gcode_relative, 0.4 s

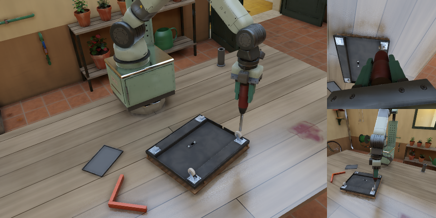R 486 187 224, 2 -6 -100, 87 50 -1, 35. Camera 1191 -469 869, -73 35 -58, 48 87 -9

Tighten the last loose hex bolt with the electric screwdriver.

G91 G1 X0.4 Y-1.2 Z-19.1 A0.0 B0.0 C0.0 S0.4
